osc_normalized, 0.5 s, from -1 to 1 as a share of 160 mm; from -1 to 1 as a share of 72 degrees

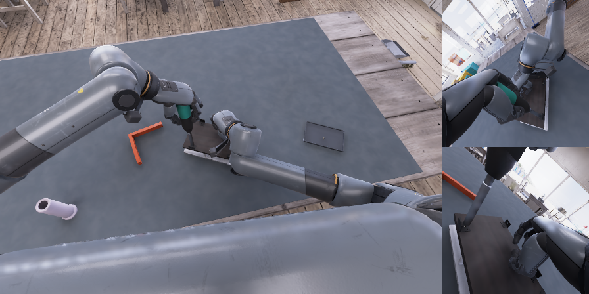R 500 -52 57, 21 5 -98, 94 25 21, 3, tips 17 32 108, 25 60 109, 6 43 74, -13 40 67. L 455 48 216, -1 -2 -100, -25 97 -2, 25, tips 17 -26 124, 25 -67 125, 6 -68 124, -14 -61 121. Base. Camera 113 -8 690, 45 -6 -89, -12 -99 0

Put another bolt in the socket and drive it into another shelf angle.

[0.000, 0.000, 0.000, 0.000, 0.000, 0.000, 0.94, 0.000, 0.000, 0.000, 0.000, 0.000, 0.000, 0.000, 0.000, 0.000, 0.000, 0.000, 0.000, -0.006, 0.026, -0.009, 0.000, 0.000, 0.000, 0.80, 0.000, 0.000, 0.000, 0.000, 0.000, 0.000, 0.000, 0.000, 0.000, 0.000, 0.000, 0.000, 0.000, 0.000, 0.000]
